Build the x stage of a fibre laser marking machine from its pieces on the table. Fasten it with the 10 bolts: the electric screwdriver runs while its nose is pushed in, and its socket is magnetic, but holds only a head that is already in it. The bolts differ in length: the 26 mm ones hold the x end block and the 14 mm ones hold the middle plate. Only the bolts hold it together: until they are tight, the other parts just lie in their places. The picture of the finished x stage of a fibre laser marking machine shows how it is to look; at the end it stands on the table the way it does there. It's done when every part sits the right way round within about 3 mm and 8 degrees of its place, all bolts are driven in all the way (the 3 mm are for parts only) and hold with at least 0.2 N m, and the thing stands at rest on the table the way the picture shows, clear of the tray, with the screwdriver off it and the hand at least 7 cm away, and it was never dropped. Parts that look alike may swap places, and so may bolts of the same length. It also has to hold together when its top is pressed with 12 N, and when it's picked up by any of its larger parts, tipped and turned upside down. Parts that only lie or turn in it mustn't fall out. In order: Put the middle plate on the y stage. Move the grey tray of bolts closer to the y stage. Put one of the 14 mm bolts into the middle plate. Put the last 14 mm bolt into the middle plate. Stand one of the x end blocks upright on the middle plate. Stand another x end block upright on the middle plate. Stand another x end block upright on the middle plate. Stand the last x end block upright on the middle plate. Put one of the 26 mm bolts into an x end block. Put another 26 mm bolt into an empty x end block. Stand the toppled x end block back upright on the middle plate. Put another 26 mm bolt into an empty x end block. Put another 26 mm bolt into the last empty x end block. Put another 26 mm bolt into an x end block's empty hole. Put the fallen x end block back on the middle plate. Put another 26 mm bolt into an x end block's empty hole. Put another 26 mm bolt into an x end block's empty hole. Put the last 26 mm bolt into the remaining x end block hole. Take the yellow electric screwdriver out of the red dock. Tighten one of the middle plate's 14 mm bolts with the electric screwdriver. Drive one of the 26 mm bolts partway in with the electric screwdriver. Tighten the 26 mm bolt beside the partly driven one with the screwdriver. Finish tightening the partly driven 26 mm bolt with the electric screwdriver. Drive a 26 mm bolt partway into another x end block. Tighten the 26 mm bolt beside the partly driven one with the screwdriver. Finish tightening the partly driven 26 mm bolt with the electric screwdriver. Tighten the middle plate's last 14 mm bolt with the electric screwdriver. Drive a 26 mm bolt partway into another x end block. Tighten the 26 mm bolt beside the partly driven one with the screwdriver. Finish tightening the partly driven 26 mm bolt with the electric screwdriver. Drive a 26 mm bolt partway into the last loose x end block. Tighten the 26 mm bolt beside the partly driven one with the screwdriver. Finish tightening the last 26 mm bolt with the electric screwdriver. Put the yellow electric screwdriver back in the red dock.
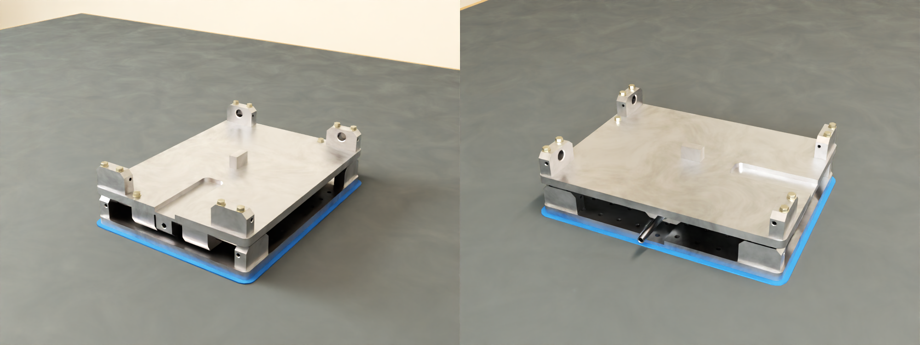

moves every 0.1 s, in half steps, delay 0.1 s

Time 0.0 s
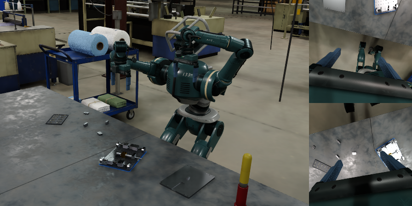C520 R456633674500600500573501431110e445611741 L540611646500600500427500569110e612573658

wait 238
R500498500 L500498500
R500488500 L500488500e500488500
R500474500e500474500 L500474500e500472500
R500460500e500460500 L500460500e500458500
R500452500e500450500 L500452500e500450500
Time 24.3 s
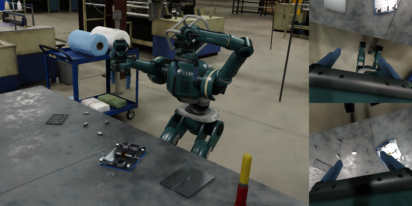C520 R456630674500600500573501431110e446608741 L540608646500600500427500569110e612570659

R500442500e500440500 L500442500e500442498
R500436500e498436500 L500436500e502434498
R502434500e496434500 L500434500e502426496
R500436500e492434499 L500436500e505422492
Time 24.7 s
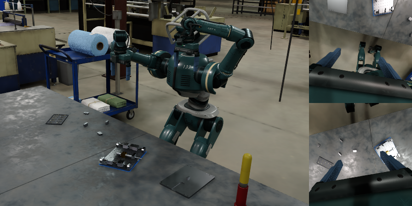C520 R456618674500600500573500431110e446596741 L540596646500600500427500569110e611559659

R500440500e490438499 L500442500e507422487
R500448500e486444499 L500450500e510424485
R500460498e484454498 L500460500e510430483
R500472498e484468498 L500472500e510442481
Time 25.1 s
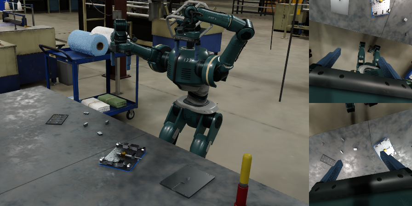C520 R457605674500600500573500431110e448583741 L540583646500600500427500569110e611548661

R500486500e484484498 L500486500e510458483
hold
hold
hold
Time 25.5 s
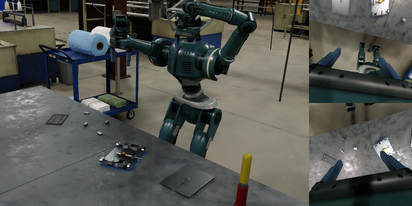C520 R457601674499600500573500431110e446579741 L540579646500600500427500569110e612541659

hold
hold
hold
hold
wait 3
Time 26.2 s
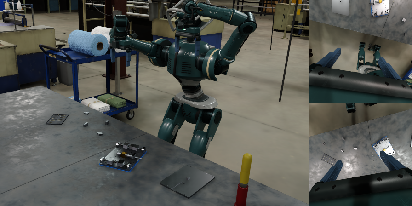C520 R457601674500600500573500431110e446579741 L540579646500600500427500569110e612542659

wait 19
B501503500
B502506500
B502510500
R500500498 B503513500
B504516500
